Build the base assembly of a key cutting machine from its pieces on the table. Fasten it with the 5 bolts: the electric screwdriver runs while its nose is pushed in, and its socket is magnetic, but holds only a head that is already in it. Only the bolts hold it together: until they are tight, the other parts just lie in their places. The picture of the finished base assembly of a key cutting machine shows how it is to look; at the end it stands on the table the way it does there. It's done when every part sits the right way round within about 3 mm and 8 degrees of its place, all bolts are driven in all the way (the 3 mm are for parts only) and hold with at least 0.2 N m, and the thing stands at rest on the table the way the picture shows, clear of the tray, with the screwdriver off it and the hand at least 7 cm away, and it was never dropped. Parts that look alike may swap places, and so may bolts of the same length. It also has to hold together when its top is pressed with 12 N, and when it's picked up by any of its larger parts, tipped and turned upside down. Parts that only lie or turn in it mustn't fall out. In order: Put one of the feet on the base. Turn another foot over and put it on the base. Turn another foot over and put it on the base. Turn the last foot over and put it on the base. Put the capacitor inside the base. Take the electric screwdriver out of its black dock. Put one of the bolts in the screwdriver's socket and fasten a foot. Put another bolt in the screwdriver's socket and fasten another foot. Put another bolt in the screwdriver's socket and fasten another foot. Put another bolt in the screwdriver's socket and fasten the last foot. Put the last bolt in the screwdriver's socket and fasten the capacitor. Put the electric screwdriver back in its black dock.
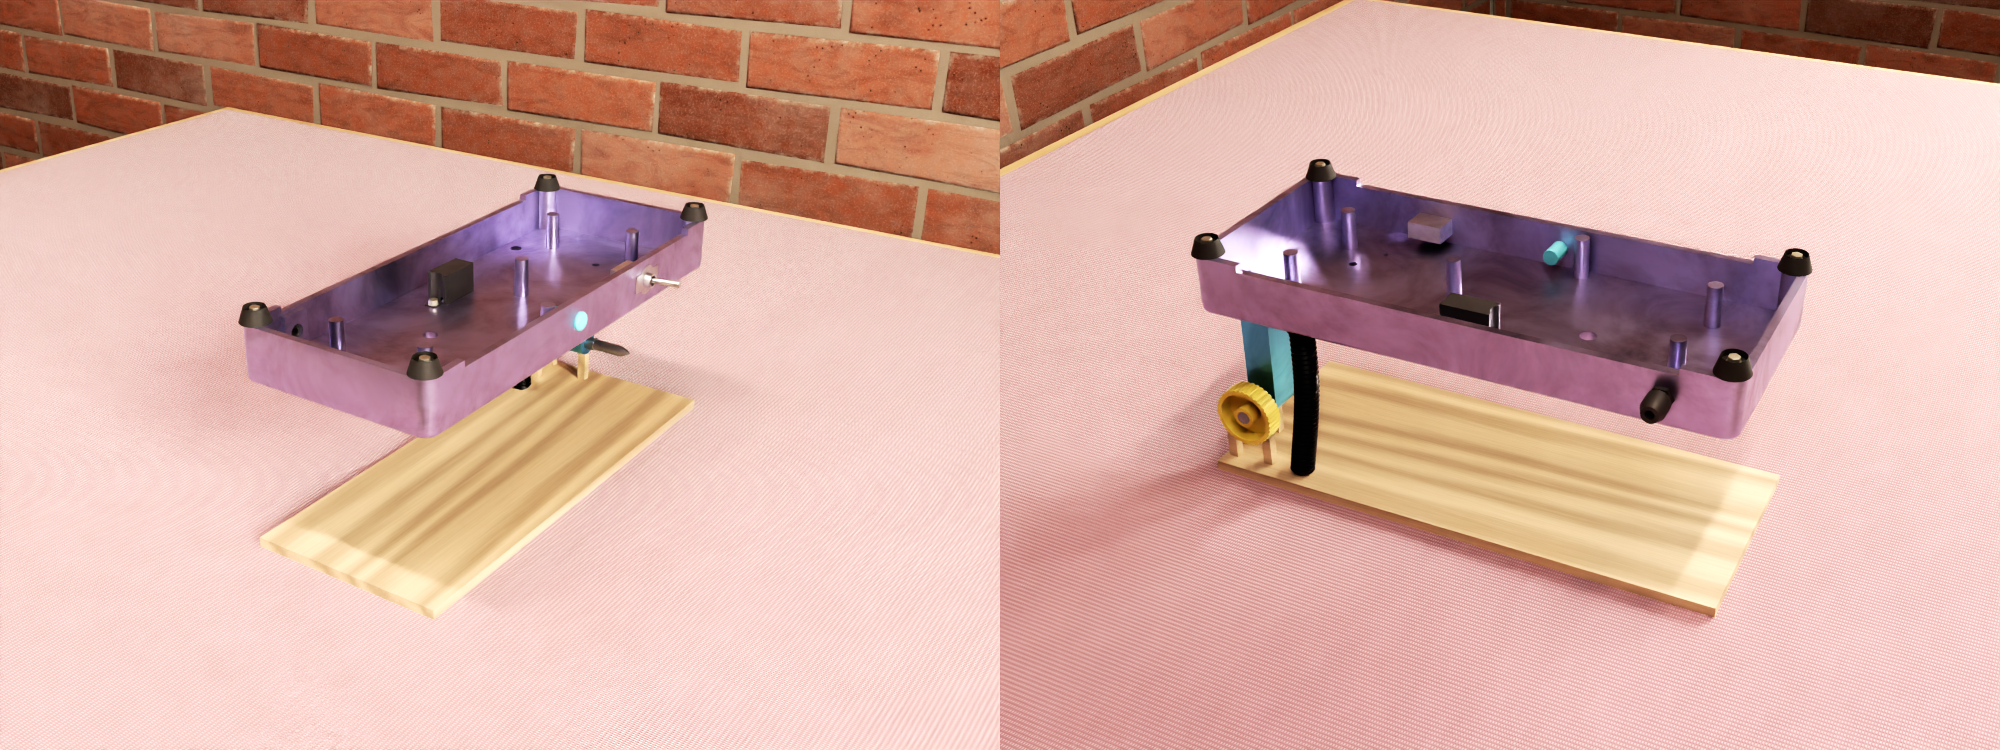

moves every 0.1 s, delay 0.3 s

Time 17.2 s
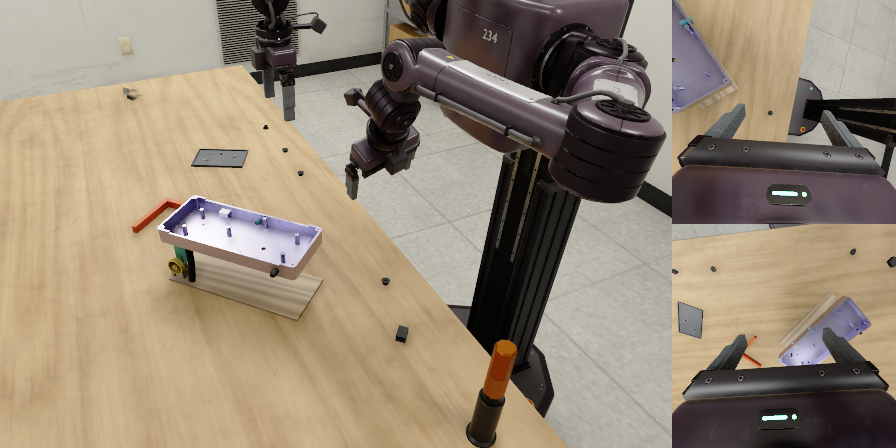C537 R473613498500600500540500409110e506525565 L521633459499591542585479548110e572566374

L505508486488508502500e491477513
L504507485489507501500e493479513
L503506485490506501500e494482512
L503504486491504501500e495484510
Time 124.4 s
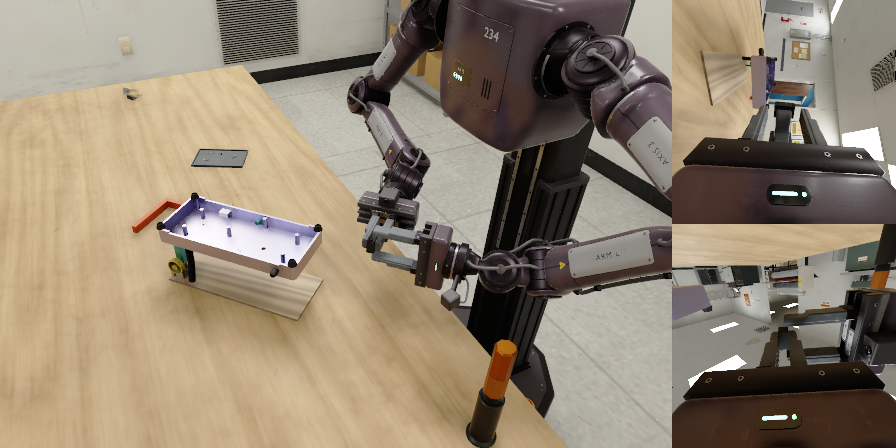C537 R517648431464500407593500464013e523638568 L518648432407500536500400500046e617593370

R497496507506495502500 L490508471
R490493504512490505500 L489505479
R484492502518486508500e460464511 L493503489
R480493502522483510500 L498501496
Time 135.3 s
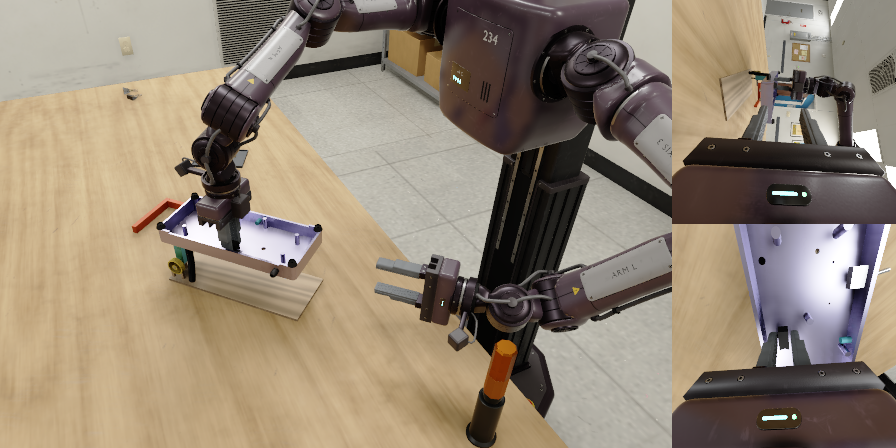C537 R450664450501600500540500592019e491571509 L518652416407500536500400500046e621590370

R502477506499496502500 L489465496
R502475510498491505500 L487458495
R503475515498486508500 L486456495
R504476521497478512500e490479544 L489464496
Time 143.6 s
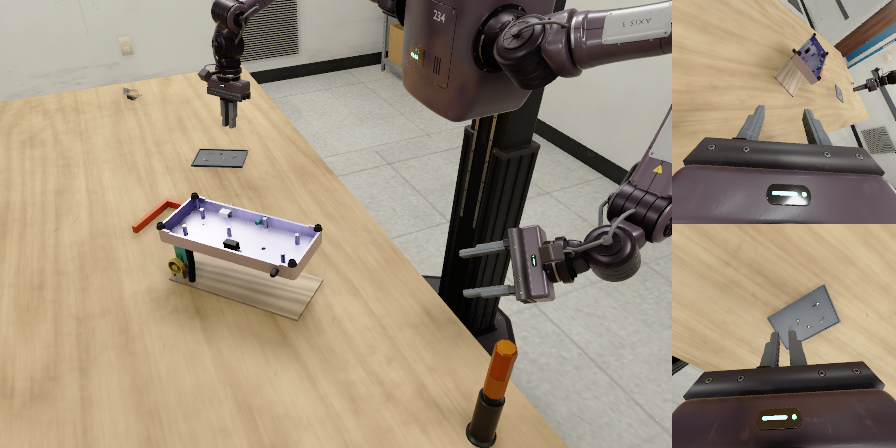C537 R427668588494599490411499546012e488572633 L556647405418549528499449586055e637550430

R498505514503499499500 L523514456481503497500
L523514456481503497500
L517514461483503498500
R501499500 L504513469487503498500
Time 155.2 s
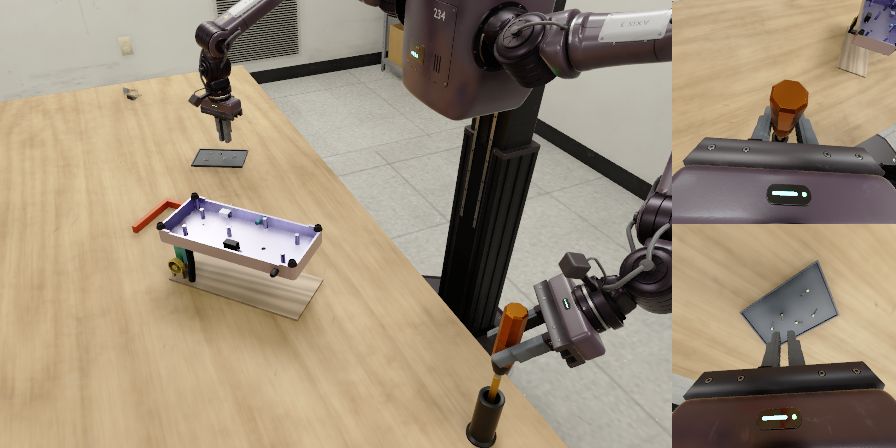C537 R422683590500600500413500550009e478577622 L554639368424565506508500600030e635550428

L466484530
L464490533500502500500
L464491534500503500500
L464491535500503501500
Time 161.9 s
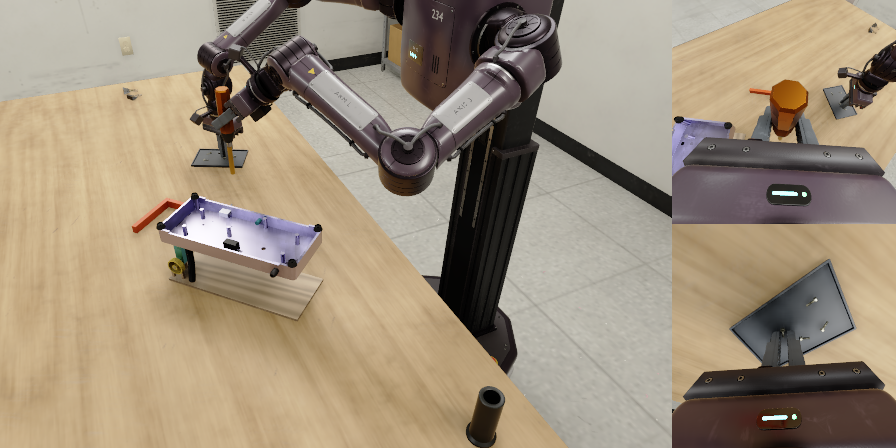C537 R422694589500600500414500552009e477582619 L437629515428564527535500594030e531609438

R502499500500500500491
hold
hold
hold
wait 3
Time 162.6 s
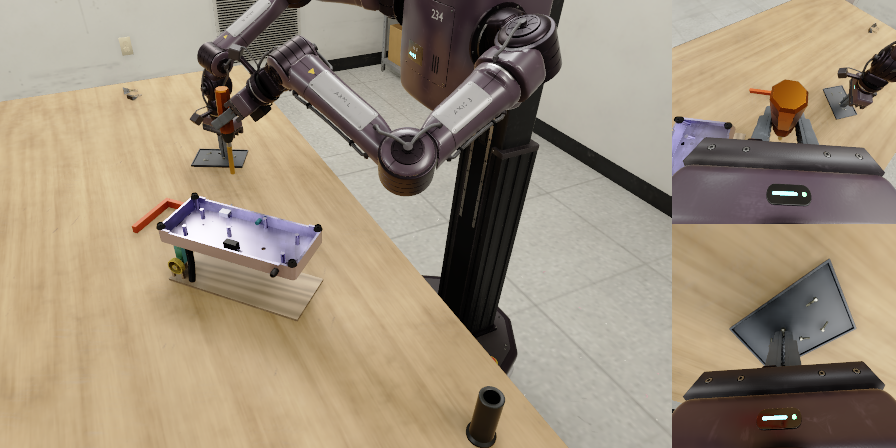C537 R422694589500600500414500552002e477582619 L438629515428564527535500594030e531609438

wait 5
R501496500
R502491500
R503484496498500501500
R504478489494499503500
R507477480489499506500
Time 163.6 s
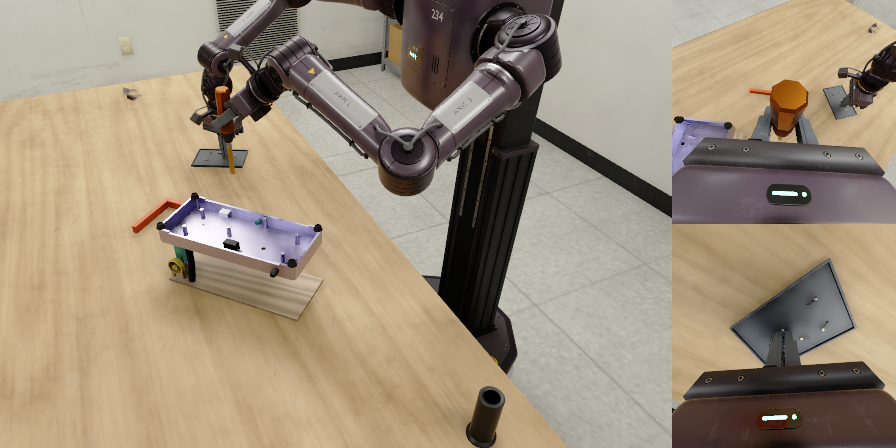C537 R422693590500600500414500552001e477581620 L437629515428564527535500594030e531609438

R511482466482498509500
R514488456477497511500
R515490451474497512500
R516489449473497512500
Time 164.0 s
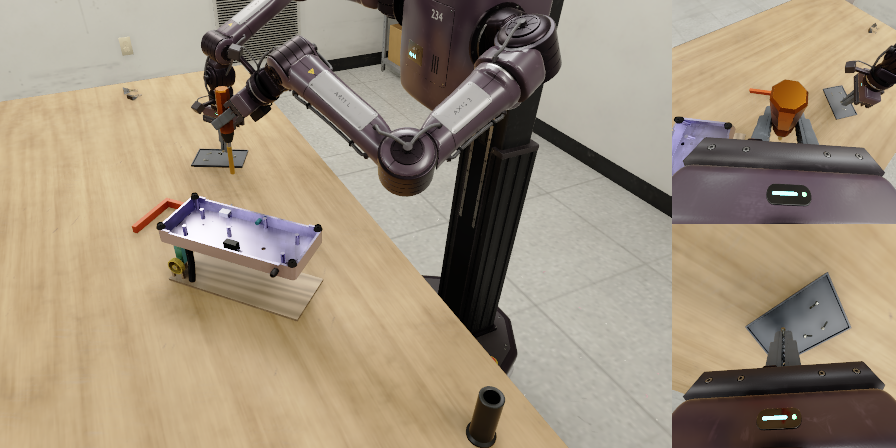C537 R423685585495599491414501551001e482579627 L437629515428564527535500594030e531609438

R516489449473497512500
R516489450473497513500
R516489451473497513500
R517489452473498513500e492512492
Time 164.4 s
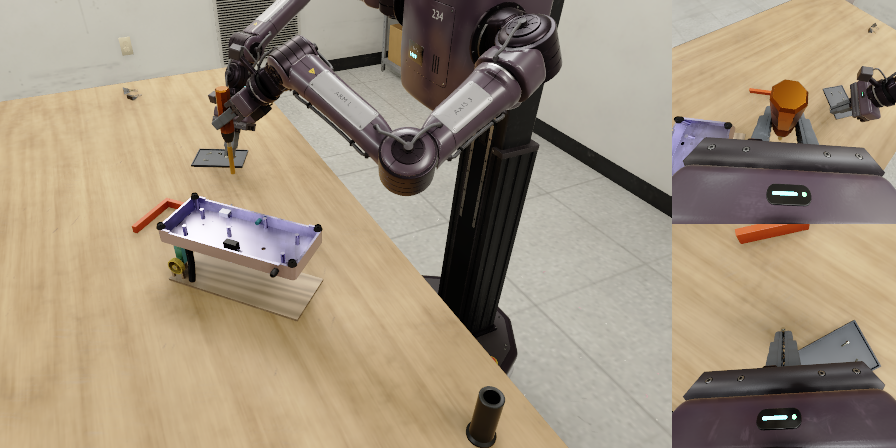C537 R429681564480587455411503546001e493581638 L438629515428564527535500594030e531609438

R517488453473497513500
R517486453473497513500
R518487455475497512500
R516487459478498511500
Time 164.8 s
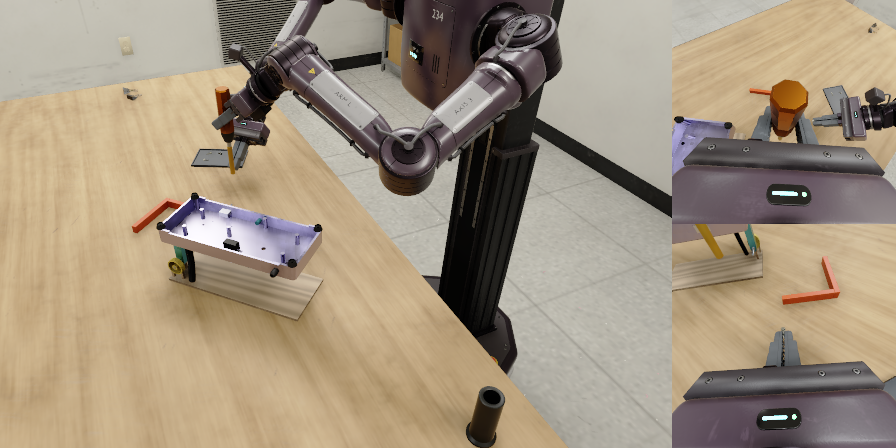C537 R436675540467553422409503541001e492587637 L438629515428564527535500594030e531609438

R510488465484499508500
R504490473491499504500
R500493481496499502500
R499495488
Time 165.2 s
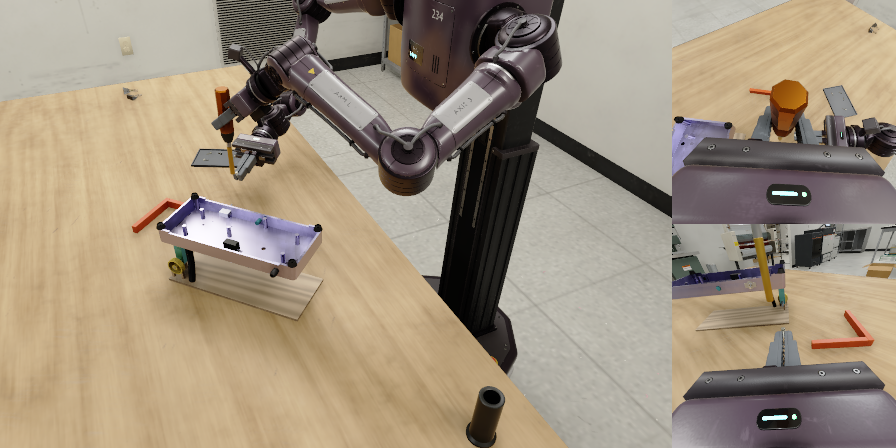C537 R442670523464520409407501537001e487597629 L437629515428564527535500594030e531609438

R500497494
R501498498
hold
hold
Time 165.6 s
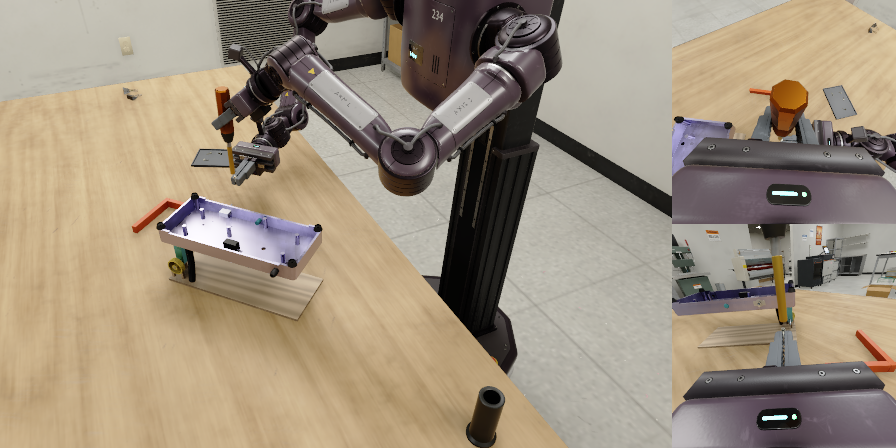C537 R442667513465510407407500536001e485602624 L438629515428564527535500594030e531609438

hold
hold
L502499499
L503501500
L504501501
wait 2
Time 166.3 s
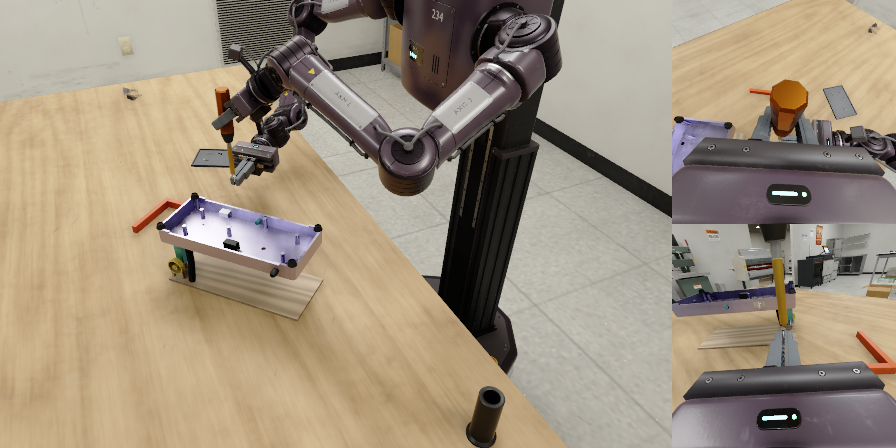C537 R442667513465511407407500536001e485602624 L438630515428564527535500594030e532610438

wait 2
L501500499
L502503499
L502505499
L502504499
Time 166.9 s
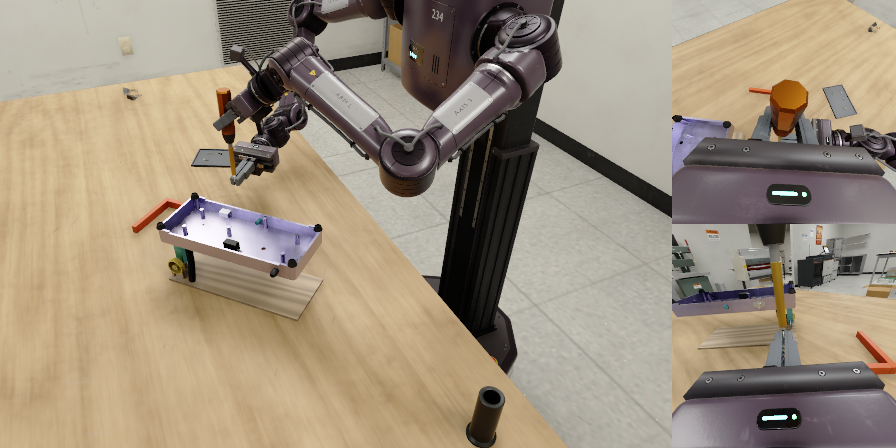C537 R442667513465511407407500536001e485602624 L438630515428564527535500594030e532610438

L502504499
L502504499
hold
L501503500
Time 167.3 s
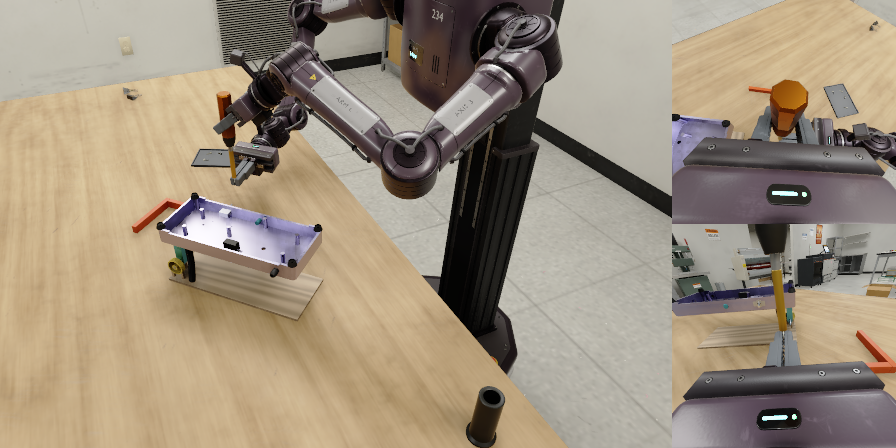C537 R442667513465511407407500536001e485602624 L438632515428564527535500594030e533611438

hold
L502503500
L502504499
hold
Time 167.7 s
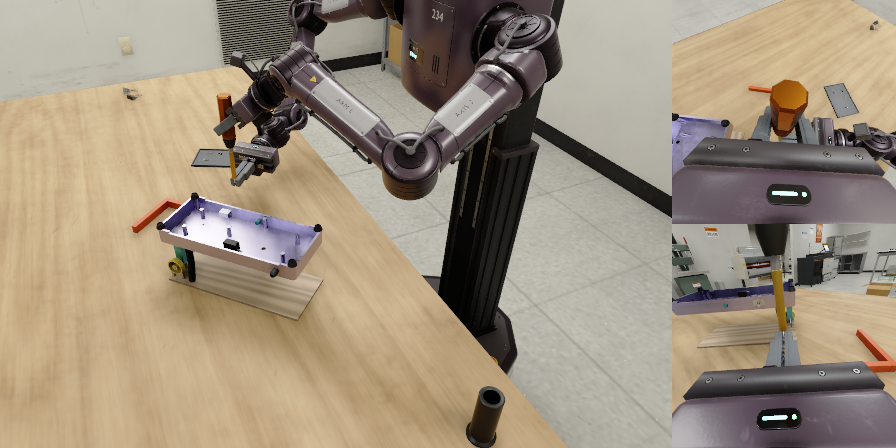C537 R442668513464512407407500536001e484602624 L438633515428564527535500594030e533611438

hold
L502503500
L502504500
hold
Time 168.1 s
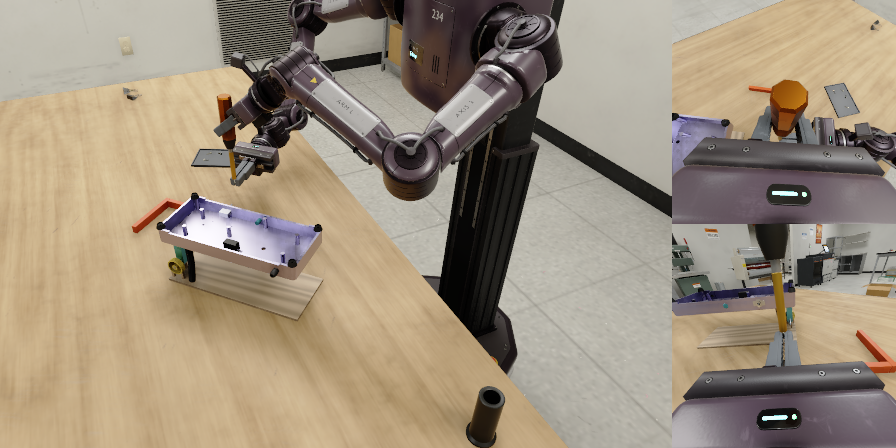C537 R442667513464511407407500536002e485602624 L438633515428564527535500594030e533611438

L502504500
hold
hold
hold
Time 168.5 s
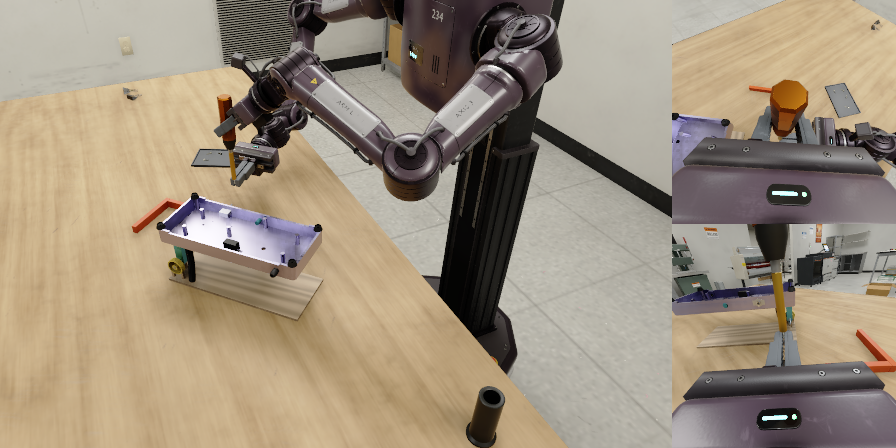C537 R442667513464512407407500536002e485602624 L438634515427564526535501594030e533612438

hold
hold
hold
hold
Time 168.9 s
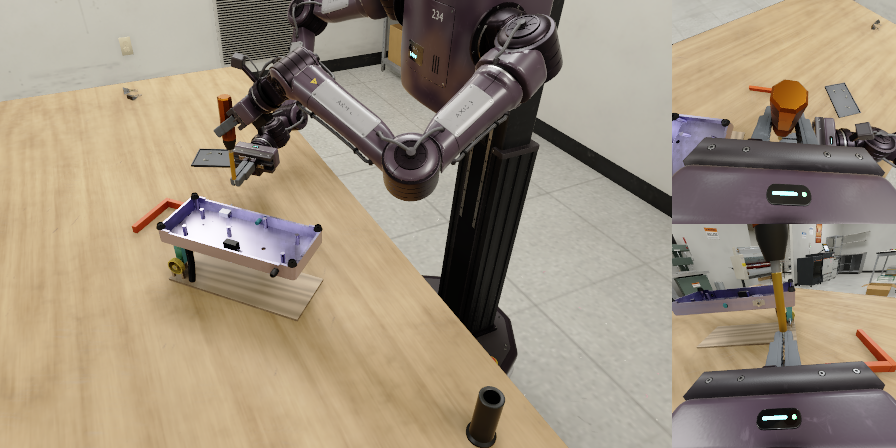C537 R442667513464511407407500536002e485602624 L438634515428564527535501594030e533611438

R501497499499500501515
R501497499499500501510
hold
hold
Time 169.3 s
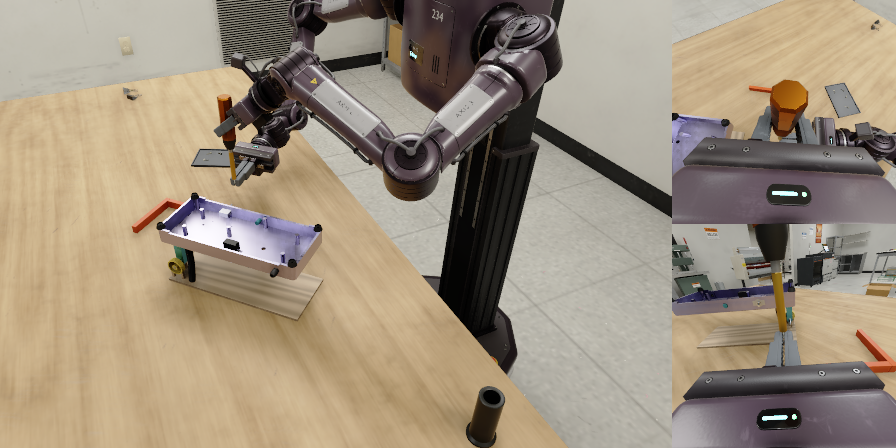C537 R442667513464511407407500536002e485602624 L438634515428564527535501594030e533611438

hold
hold
hold
hold
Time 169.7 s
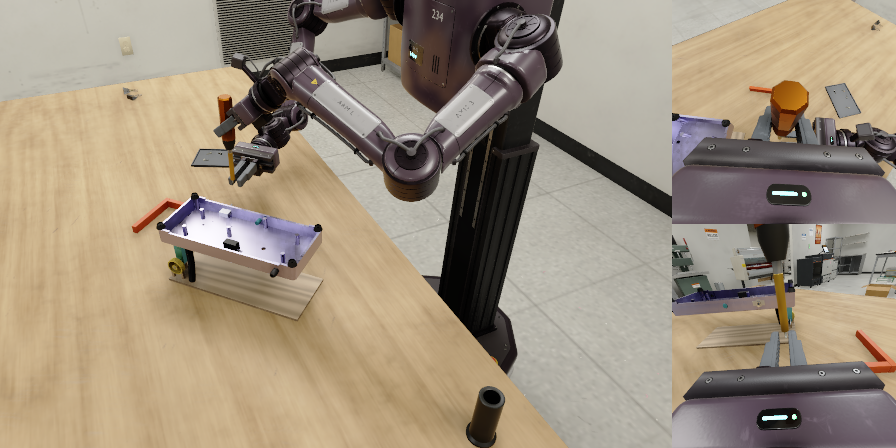C537 R441666513464510407407500536012e484602624 L438635515428564526535501594030e533612438

hold
hold
hold
R502500500
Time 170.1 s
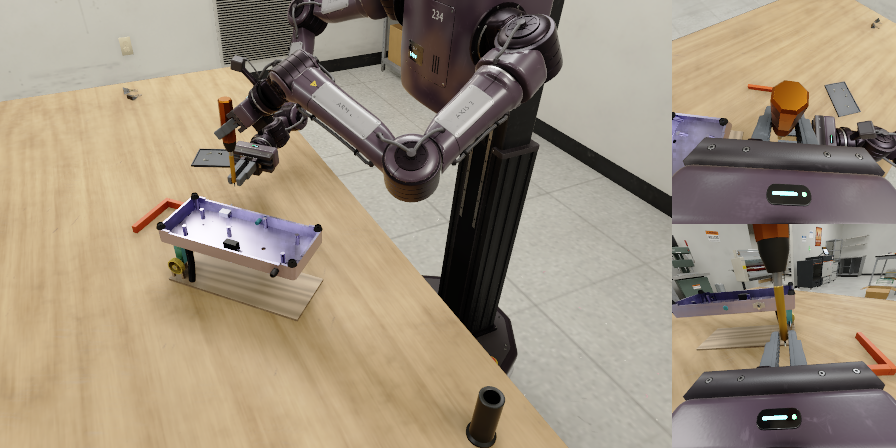C537 R441666513464510407407500536012e484602624 L438635515428564527535500594030e533612438

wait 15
R502499501 L501497499
R503501506 L502493499
R504502512501501499500 L503488499
R502503521503503496500 L504484497
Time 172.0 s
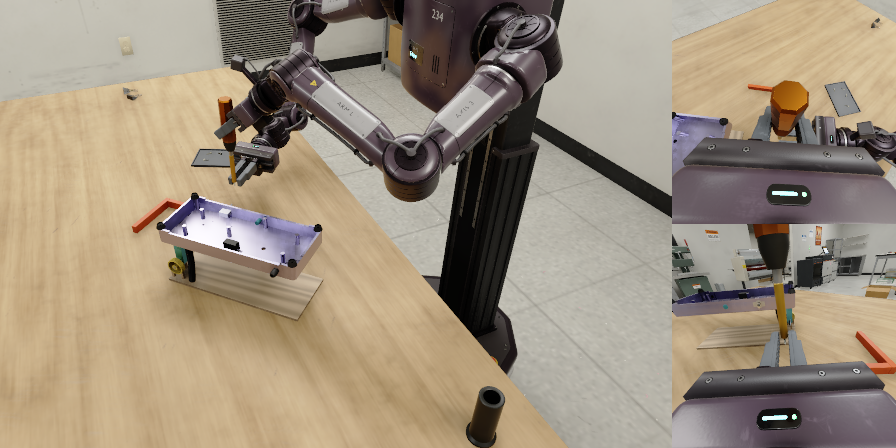C537 R442667513464510407407500536012e485602624 L438635515428564527535500594030e533612438

R498505529506505492503 L507483493500501500500
R488506535510510486500 L515484485500502500500
R479507538515515481500 L523487477500503500500
R476508539517516478495 L528489470500505500500
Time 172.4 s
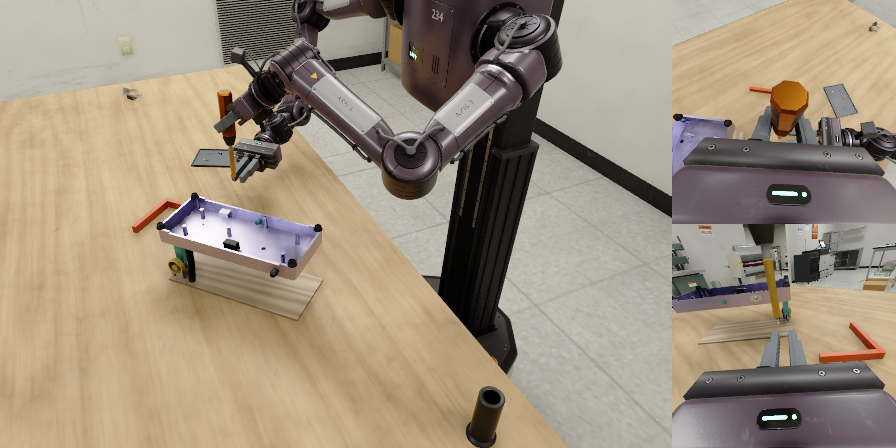C537 R442669521462515409408503539012e487601627 L439630514428564527535500593030e533611438

R477509539518516477500 L531490466500505500500
R477508540518517477500 L532491466500505500500
R477508542518517477505 L532492466500505500500e535494472
R478509544518517477500 L531491466500505500500
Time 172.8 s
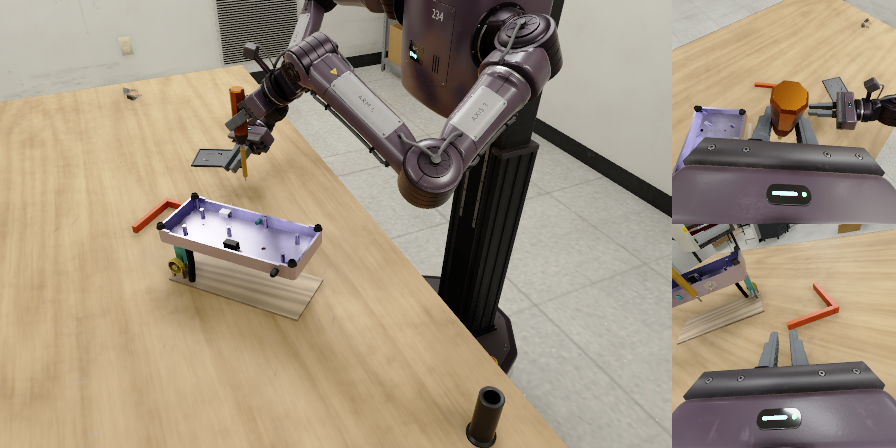C537 R433673538453547425422518560015e493590638 L449624503430564531541500591030e539610429

R479508543518517477500e482492486 L531491466500506500500
R479506542519517477500 L531491466500506500500
R480504541519517477500 L531490465500505500500
R482504541518517477500 L532490465500505500500
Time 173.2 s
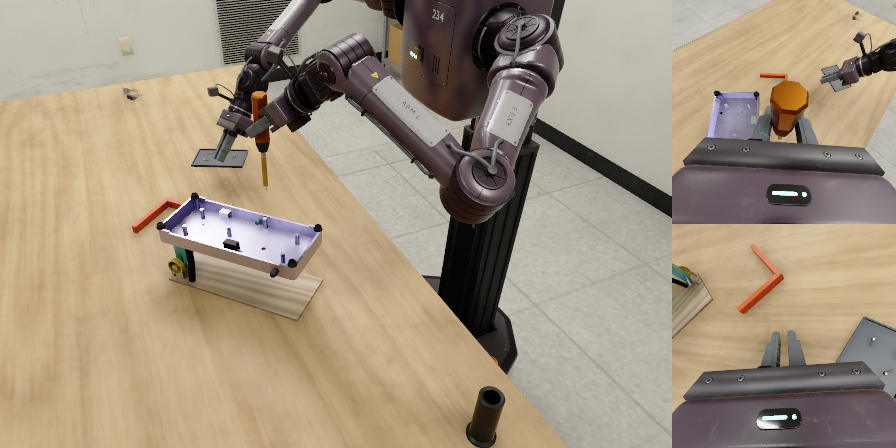C537 R421677560462582458453522585010e493583638 L464620487433564537549500587030e559607414

R484505539517516478500 L534491466500505500500
R487508531514513481500 L534490466500505500500
R491512523511509486500 L532492468500505500500
R497514513507505492500 L524500476500504500500
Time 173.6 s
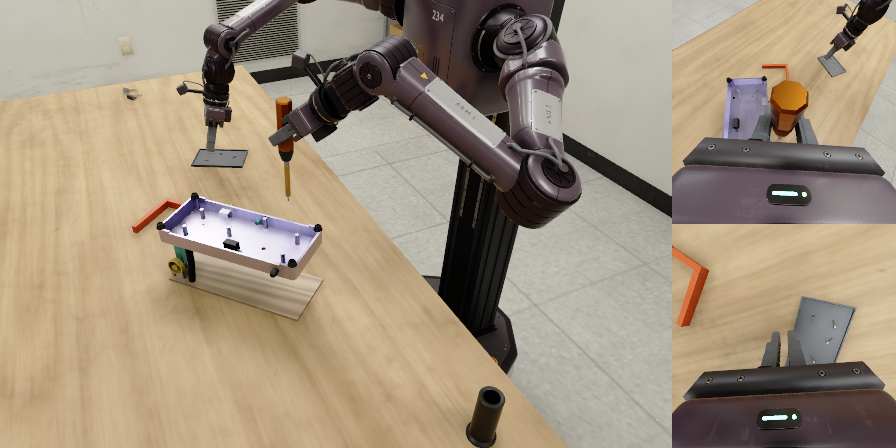C537 R413679576483597486479511597010e483582629 L476617473436564542554500584030e574603408

R500513504 L516508484500503501500
R501508501 L509512492
L504511498500500500500
L502506500
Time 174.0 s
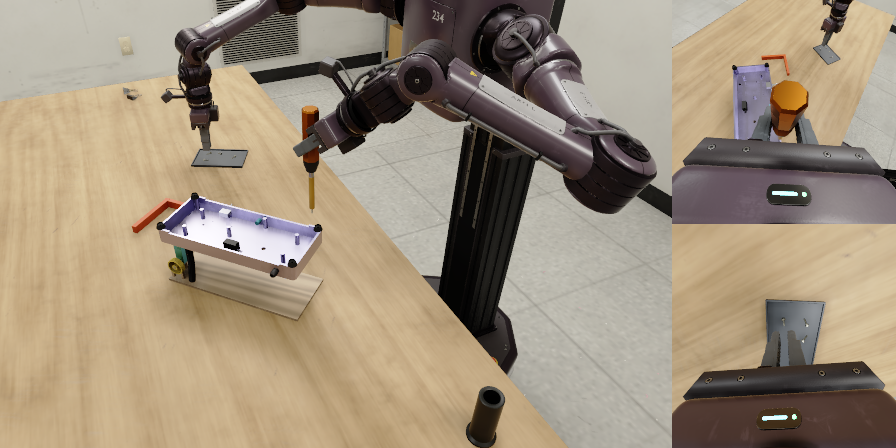C537 R410684585500600500493500600010e473584612 L487616461439564546560500580030e595594405

hold
hold
hold
hold
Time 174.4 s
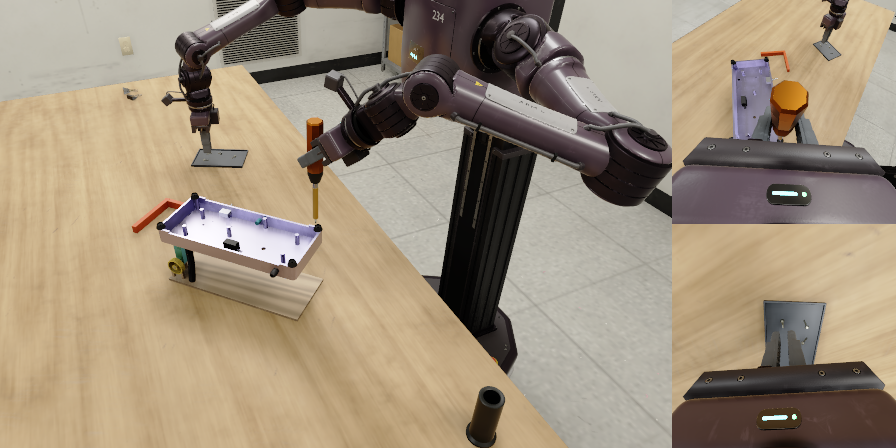C537 R410686585500600500493500600010e473585611 L488620460439564546560500580030e601592406

hold
hold
hold
hold
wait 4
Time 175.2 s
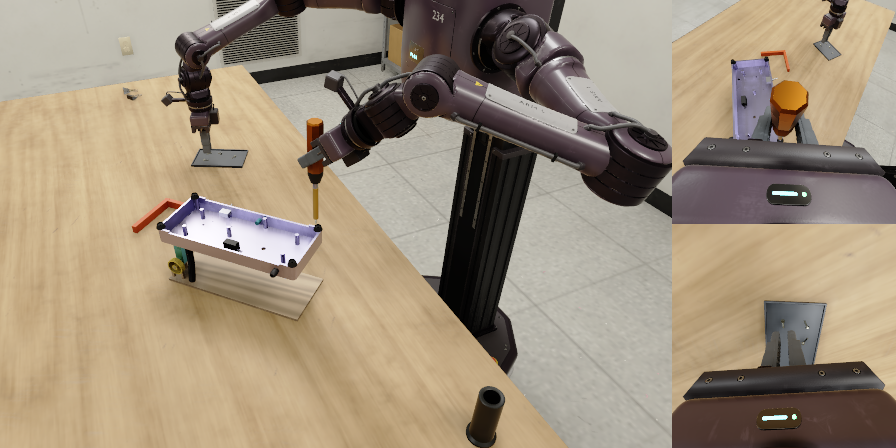C537 R410686585500600500492500600010e473585611 L488620460439564546560500580030e601591406

L502501500
L504504500
L504504500
L503501500
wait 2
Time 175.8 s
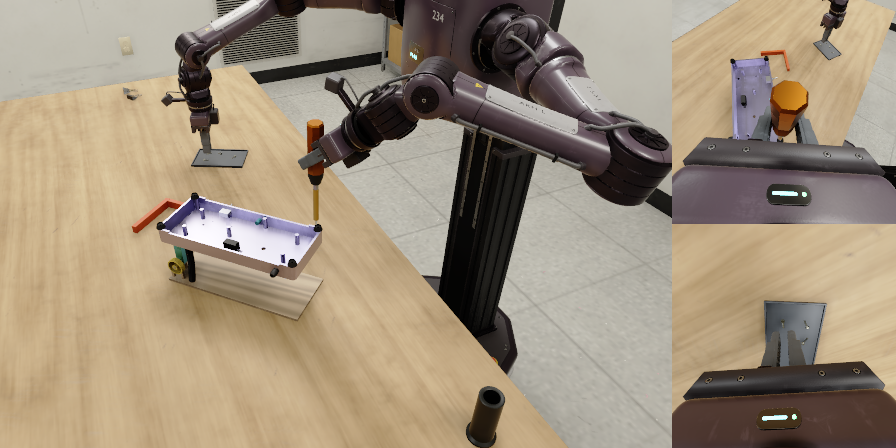C537 R410686585500600500492500600010e473585611 L489621460439564546560500580030e602591406

hold
hold
hold
hold
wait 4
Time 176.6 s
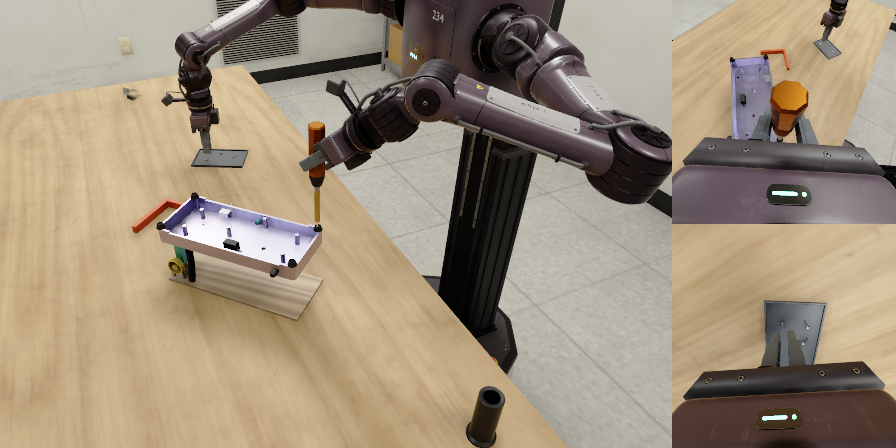C537 R410686585500600500492500600010e473585611 L489622460439564546560500580030e602591406

hold
L502499500
hold
L503500500
hold
L502500500
hold
L501500500
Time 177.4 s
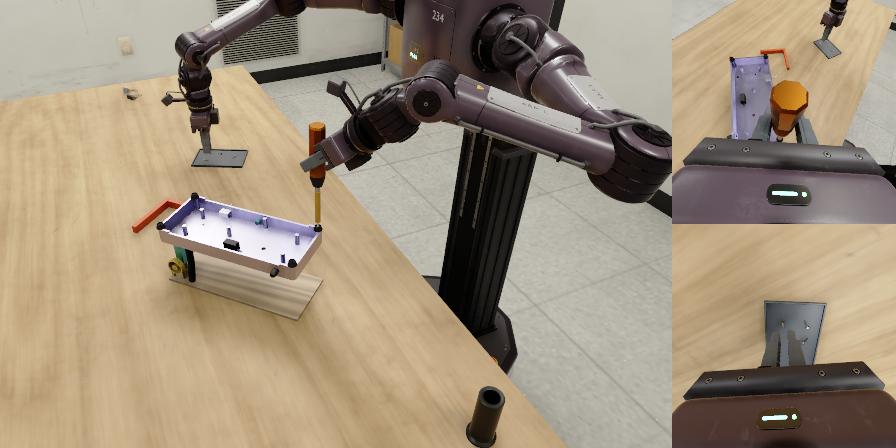C537 R410686585500600500492500600010e473585611 L489622460439564546560500580030e603590406

L502500500
L502500500
L502500501
L502501500
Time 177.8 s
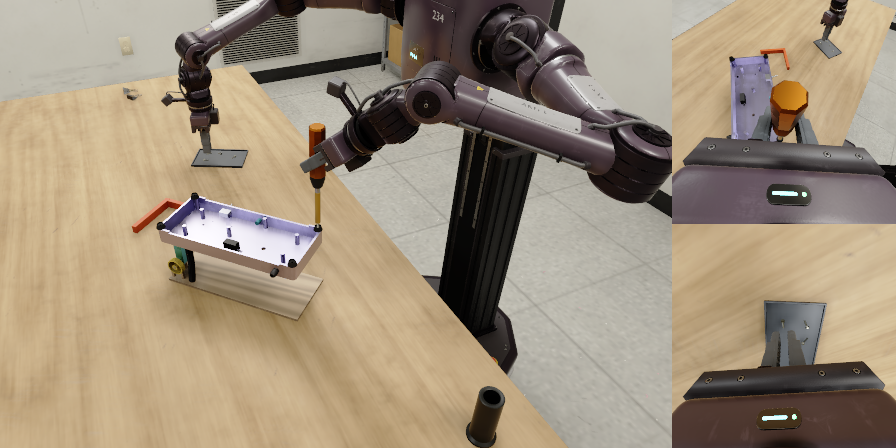C537 R410686585500600500492500600010e473585611 L489623459439564546560500580030e603590406

hold
L502500500
hold
hold
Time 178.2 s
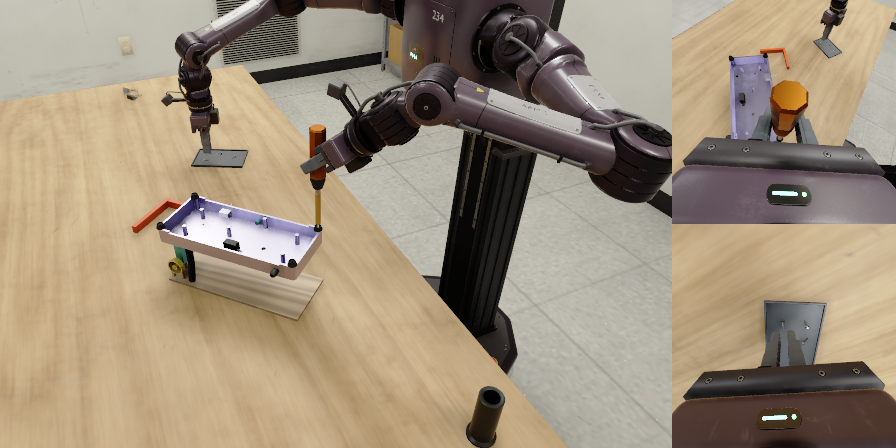C537 R410686585500600500492500600010e473585611 L489623460439564546560500580030e603590406

L501499500
hold
hold
hold
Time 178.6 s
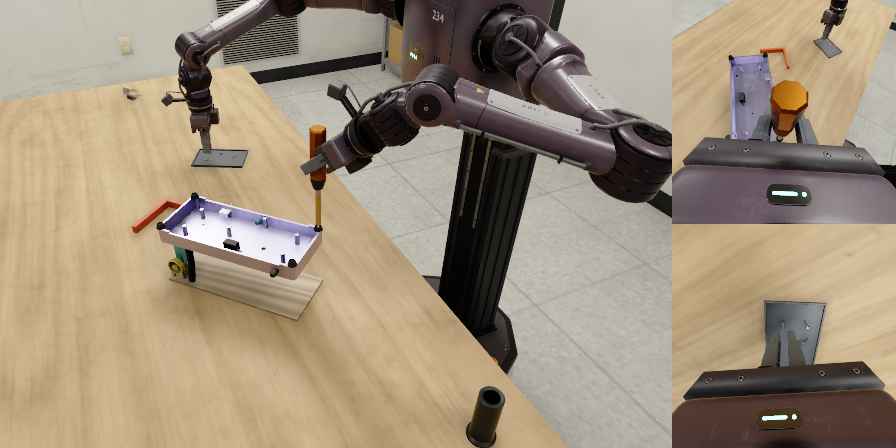C537 R410686585500600500492500600010e473585611 L489624460439564546560500580030e603590406

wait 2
L501499500
hold
L501500500
hold
L501500501
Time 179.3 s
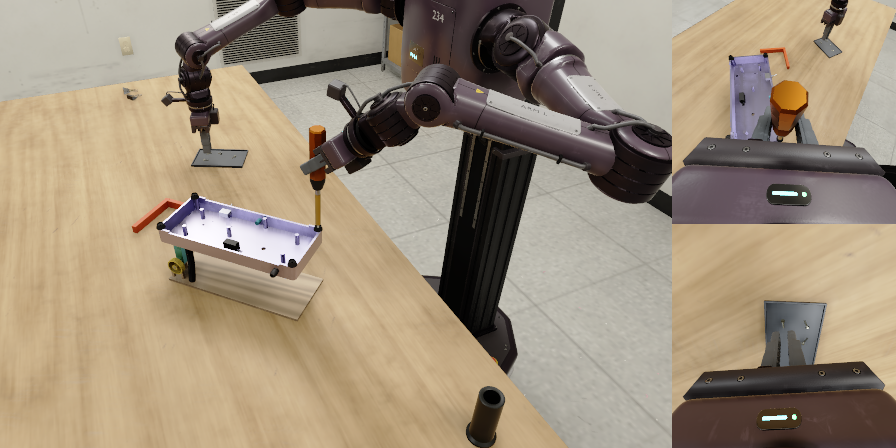C537 R410686585500600500492500600010e473585611 L489624460439564546560500580030e603591406

hold
L502500500
hold
L502501499
